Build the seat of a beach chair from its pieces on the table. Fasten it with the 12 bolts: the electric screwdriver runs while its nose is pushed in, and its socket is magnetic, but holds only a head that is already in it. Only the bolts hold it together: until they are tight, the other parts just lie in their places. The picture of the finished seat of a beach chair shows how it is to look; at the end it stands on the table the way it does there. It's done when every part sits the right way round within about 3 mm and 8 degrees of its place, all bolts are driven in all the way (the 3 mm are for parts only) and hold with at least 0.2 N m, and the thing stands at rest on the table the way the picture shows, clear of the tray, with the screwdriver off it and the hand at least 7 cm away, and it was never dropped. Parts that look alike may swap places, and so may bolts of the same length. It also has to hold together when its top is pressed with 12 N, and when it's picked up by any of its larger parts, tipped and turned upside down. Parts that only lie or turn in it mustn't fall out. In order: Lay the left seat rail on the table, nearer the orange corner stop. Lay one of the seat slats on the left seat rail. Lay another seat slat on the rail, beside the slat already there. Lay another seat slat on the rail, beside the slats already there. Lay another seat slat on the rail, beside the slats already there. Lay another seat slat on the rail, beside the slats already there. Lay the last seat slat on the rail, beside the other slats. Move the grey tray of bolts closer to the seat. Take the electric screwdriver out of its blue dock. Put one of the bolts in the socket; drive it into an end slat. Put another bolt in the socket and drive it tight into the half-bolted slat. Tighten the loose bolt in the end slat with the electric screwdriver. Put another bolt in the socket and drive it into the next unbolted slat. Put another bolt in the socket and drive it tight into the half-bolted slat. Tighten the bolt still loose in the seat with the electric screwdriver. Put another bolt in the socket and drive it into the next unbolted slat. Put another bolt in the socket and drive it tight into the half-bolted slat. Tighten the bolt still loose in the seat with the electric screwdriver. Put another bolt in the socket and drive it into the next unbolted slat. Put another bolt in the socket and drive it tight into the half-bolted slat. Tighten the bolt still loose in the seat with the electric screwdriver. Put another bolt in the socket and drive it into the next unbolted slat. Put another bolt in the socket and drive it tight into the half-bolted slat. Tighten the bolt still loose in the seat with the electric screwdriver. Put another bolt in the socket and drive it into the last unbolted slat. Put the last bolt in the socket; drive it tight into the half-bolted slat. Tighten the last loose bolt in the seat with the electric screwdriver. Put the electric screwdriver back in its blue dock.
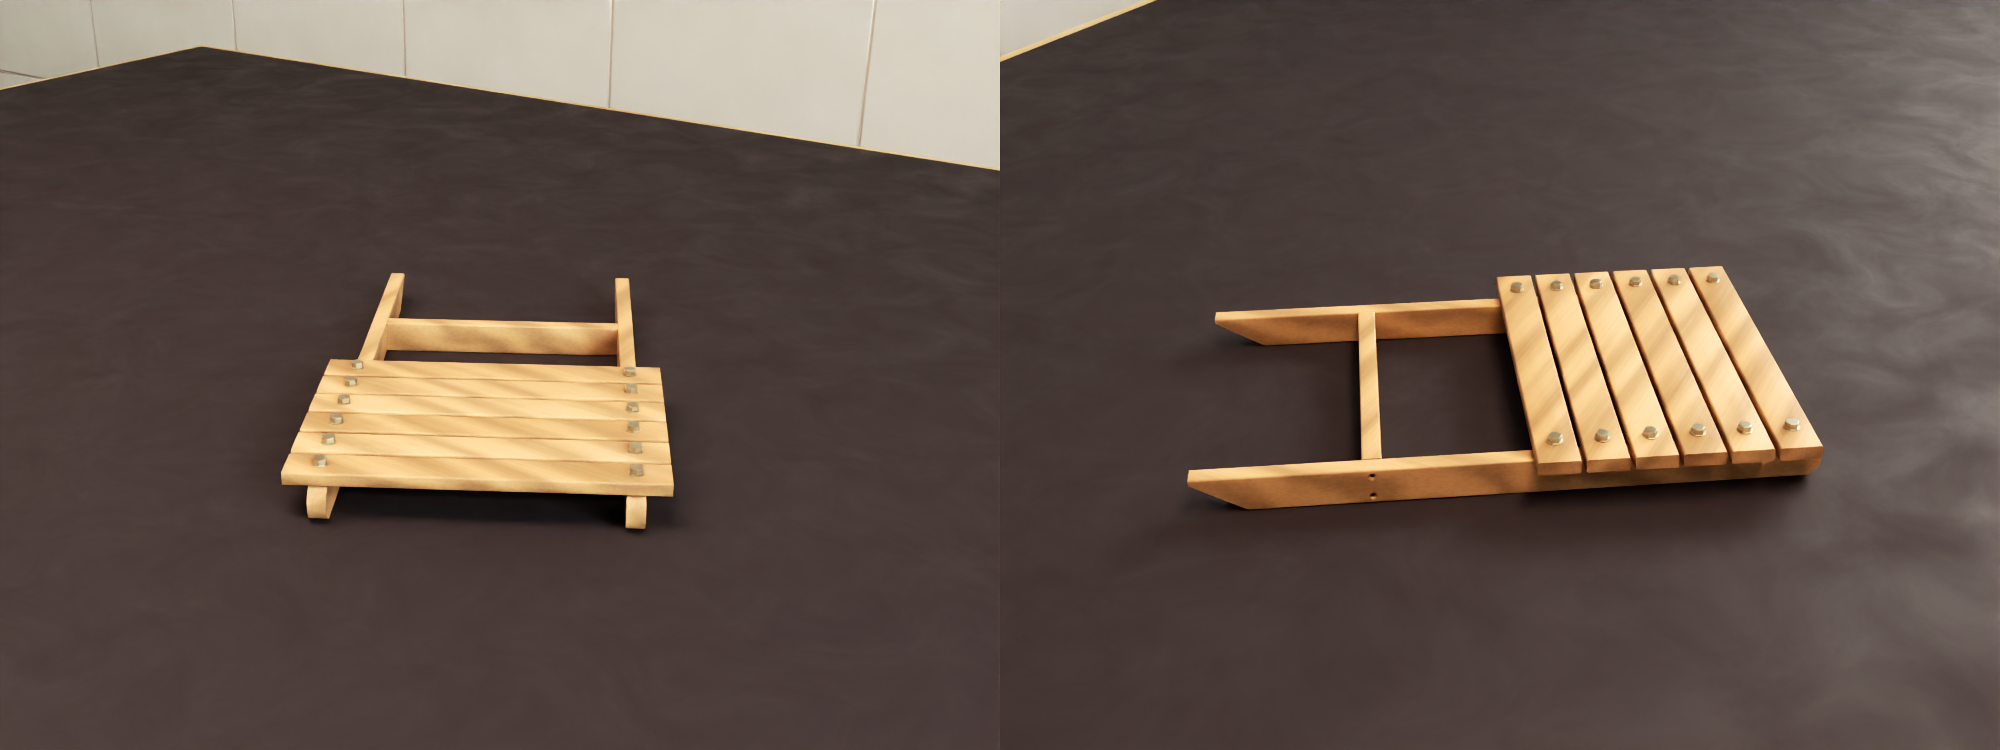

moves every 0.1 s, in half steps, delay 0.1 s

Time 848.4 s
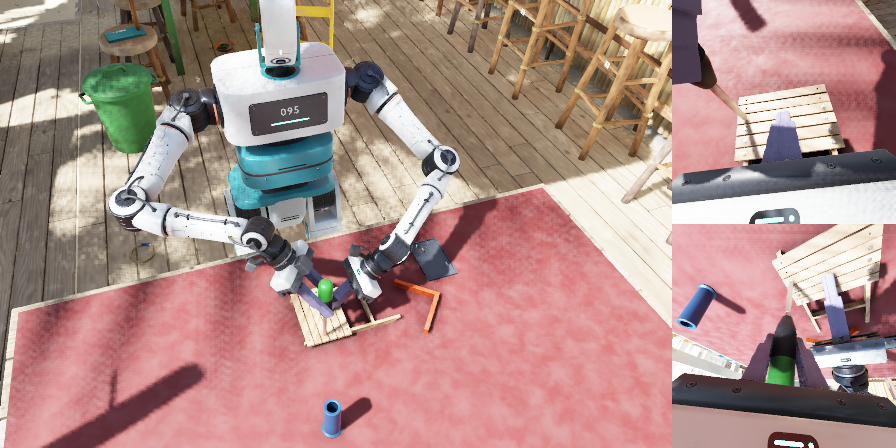C546 R501754431561577481530500595035e386702460 L493785449432569477469501595000e574723529

R499510498
hold
hold
hold
hold
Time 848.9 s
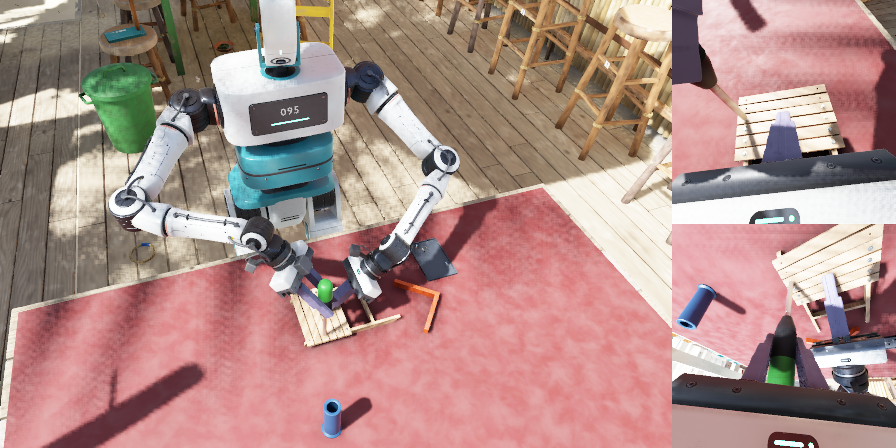C546 R500754430561577481530500595035e386702461 L493785449432569477469501595000e574723529

R501510497
R501512497
hold
hold
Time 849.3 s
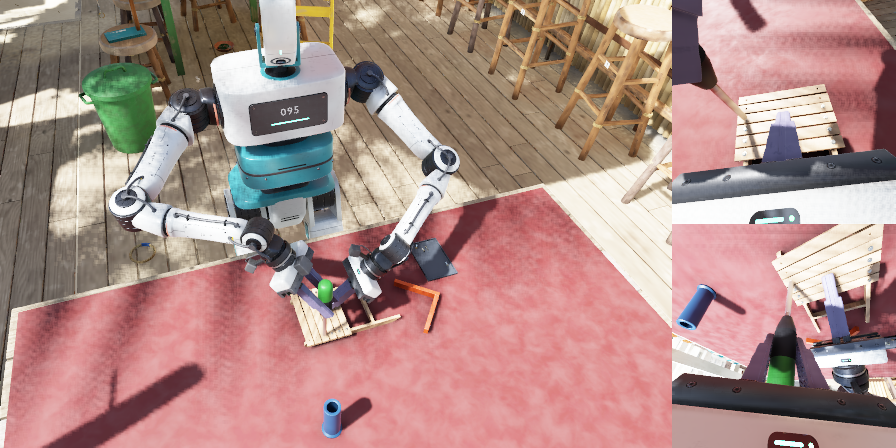C546 R501754430561577481530500595035e386702461 L493785449432569477469501595000e574723529

R500512500
hold
hold
R501512497
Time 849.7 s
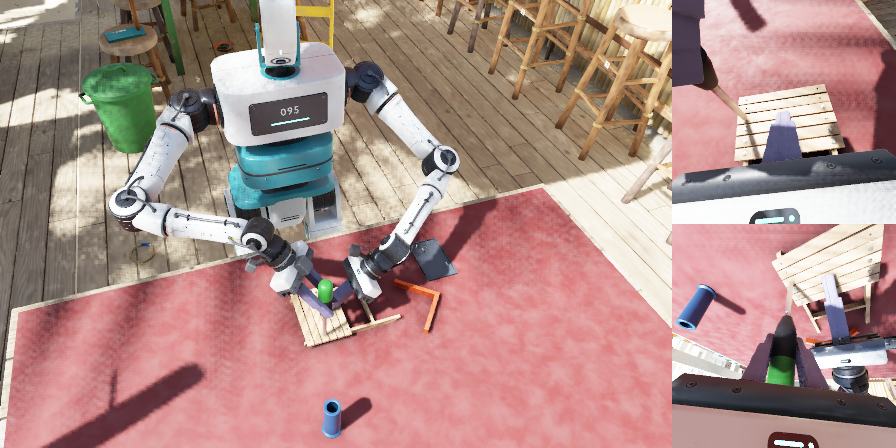C546 R501755431561577481530500595035e386702461 L493785449432569477469501595000e574723529

hold
hold
R499512498
hold
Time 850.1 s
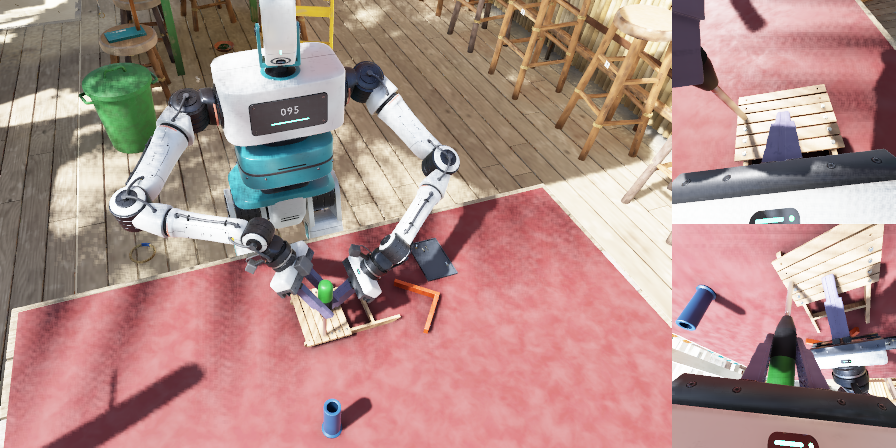C546 R501755430561577481530500595035e386702461 L493785449432569477469501595000e574723529

hold
R502514499
hold
hold
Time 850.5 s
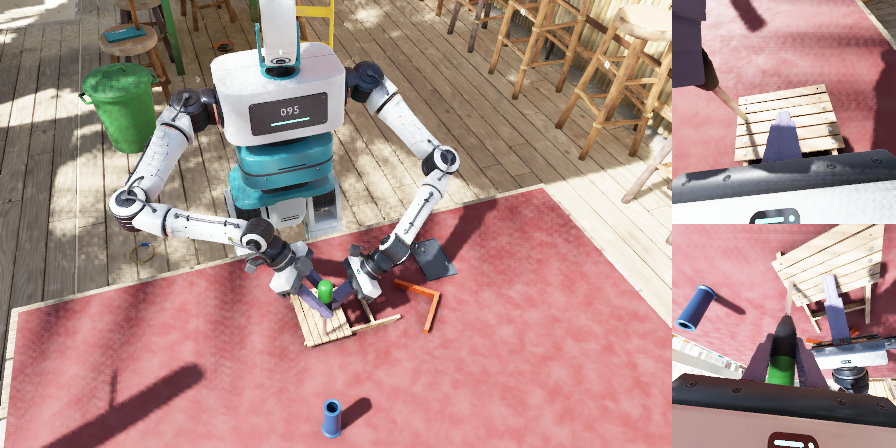C546 R500755431561577481530500595035e386703461 L493785449432569477469501595000e574723529

R499512498
hold
hold
hold
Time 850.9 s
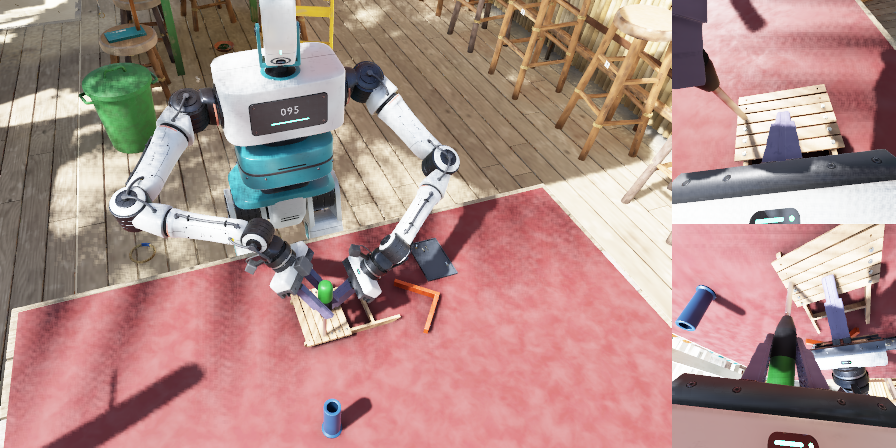C546 R500755431561577481530500595035e386703461 L493785449432569477469501595000e574723529

hold
hold
hold
hold
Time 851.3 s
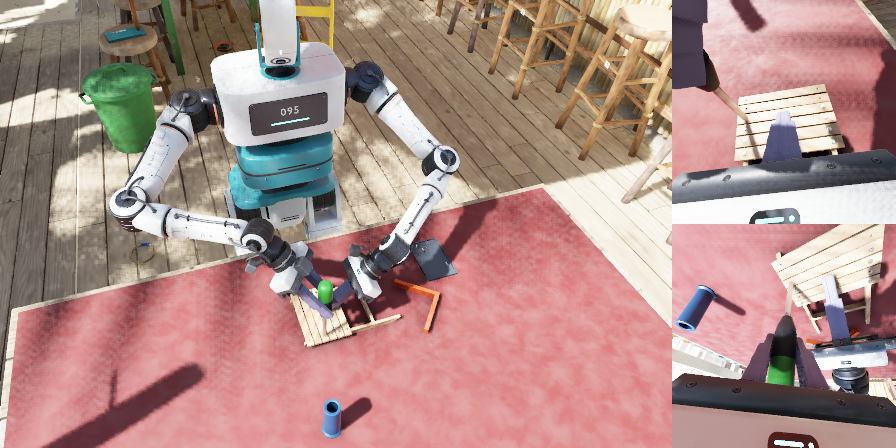C546 R500755431561577481530500595035e386703461 L493785449432569477469501595000e574723529

hold
hold
hold
hold
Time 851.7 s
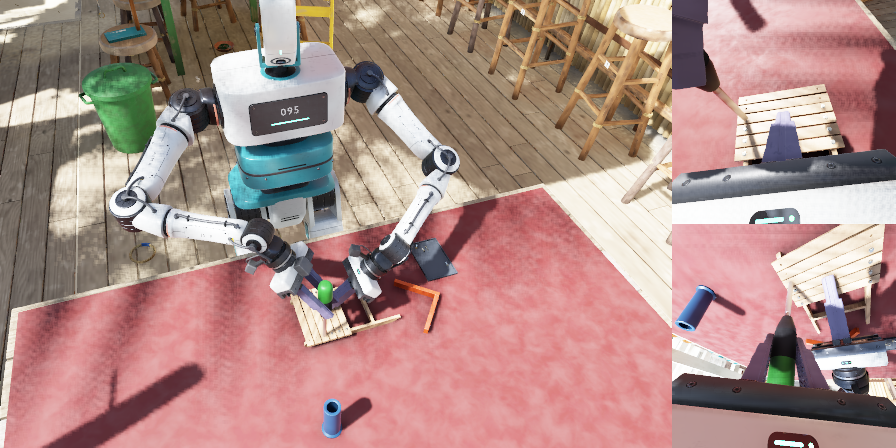C546 R500755431561577481530500595035e386703461 L493785449432569477469501595000e574723529

hold
hold
hold
hold
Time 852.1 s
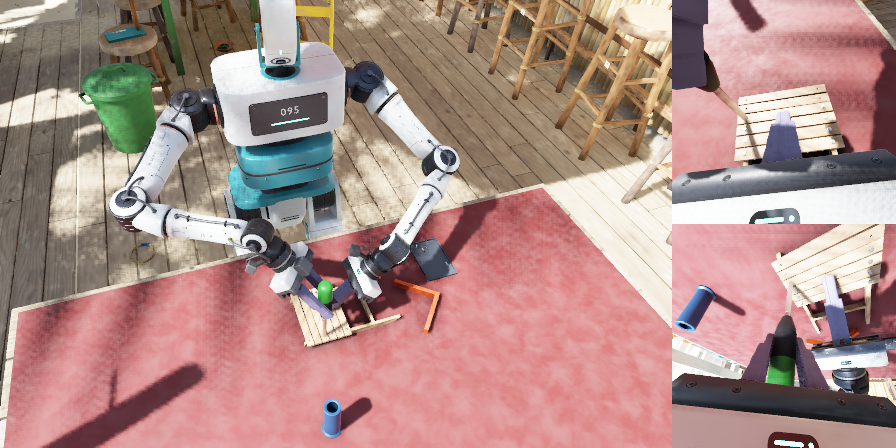C546 R500756431561577481530500595035e386703461 L493785449432569477469501595000e574723529

hold
hold
hold
hold
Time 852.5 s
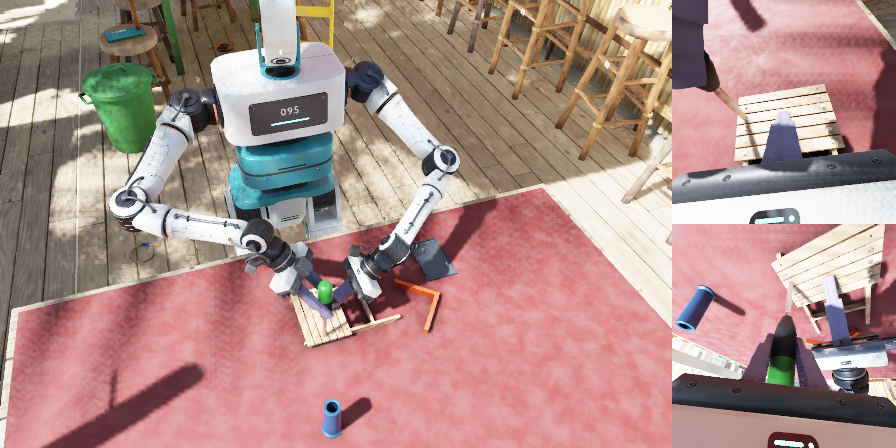C546 R500756431561577481530500595035e386703461 L493785449432569477469501595000e574723529

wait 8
R501506497
R501502497
R501500497
hold
R502502499
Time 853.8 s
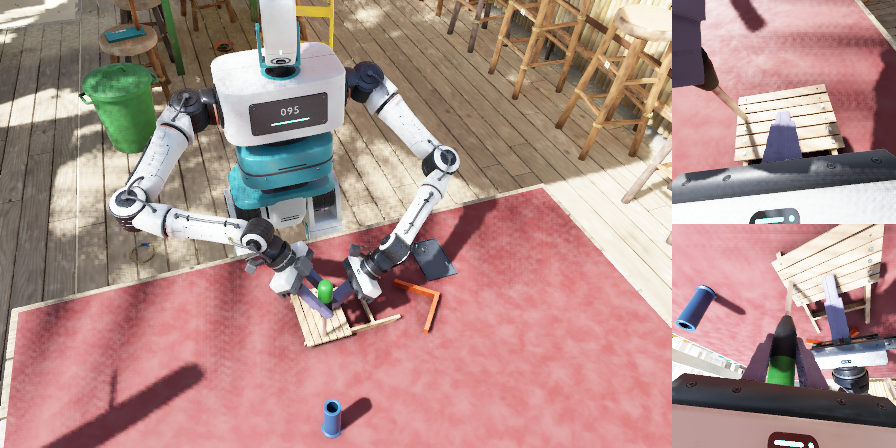C546 R500755430561577481530500595035e386703461 L493785449432569477469501595000e574723529

hold
hold
hold
hold
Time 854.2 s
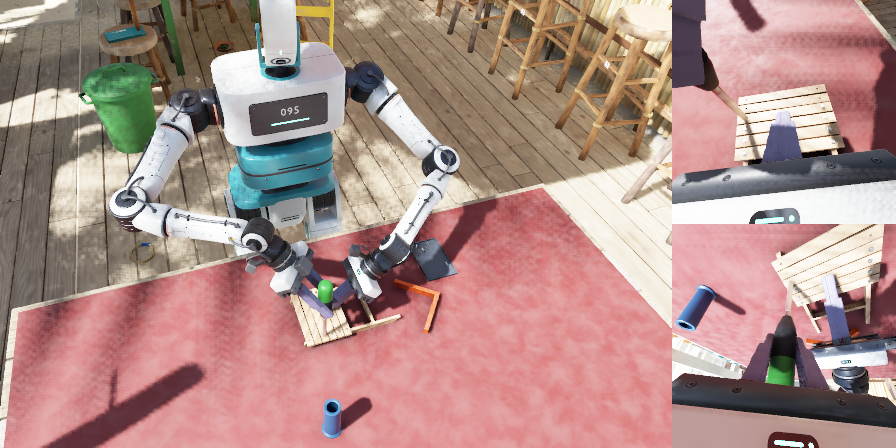C546 R501755431561577481530500595035e386703461 L493785449432569477469501595000e574723529

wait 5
R499500498
R499496498
R496488502
R489478509
R474474523
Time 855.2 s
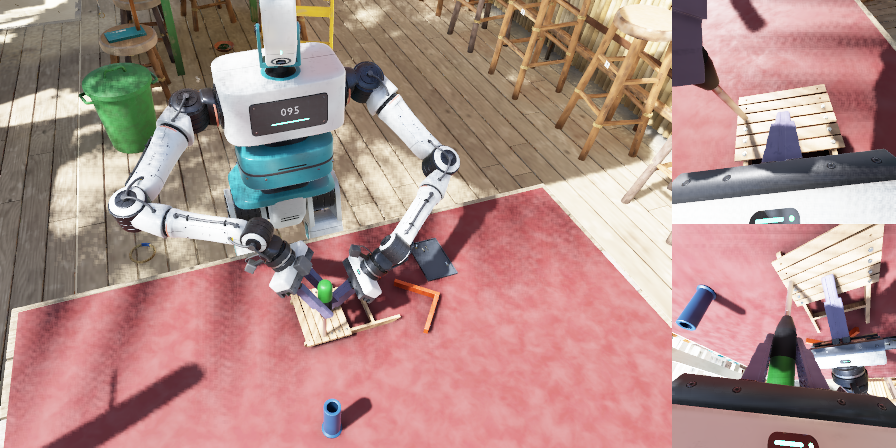C546 R500754431562576481530500595035e385703461 L493785449432569477469500595000e574723529

R460480543500500500500
R454486562
R458494578
R469500581
